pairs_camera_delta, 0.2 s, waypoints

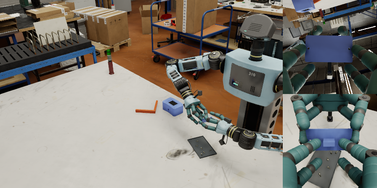R 308 131 1261, 42 83 -37, -77 11 -62, 26, tips 19 -21 131, 19 21 131, -19 22 131, -19 -21 131. L 331 120 1230, -61 -37 70, -78 11 -61, 69, tips 18 41 131, 19 -44 131, -19 -34 131, -19 34 131. Base. Camera 929, -6 -86 -51

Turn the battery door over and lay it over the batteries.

R: position x=+0 y=+0 z=+0 grip=-4 thumb thumb_x=+0 thumb_y=+3 thumb_z=-1 index index_x=+0 index_y=-4 index_z=-1 middle middle_x=+0 middle_y=-4 middle_z=-1 ring ring_x=+0 ring_y=+4 ring_z=-1 | L: position x=+0 y=+0 z=+0 grip=-15 thumb thumb_x=+0 thumb_y=-8 thumb_z=+0 index index_x=+0 index_y=+13 index_z=+0 middle middle_x=+0 middle_y=+3 middle_z=+0 ring ring_x=+0 ring_y=-3 ring_z=+0
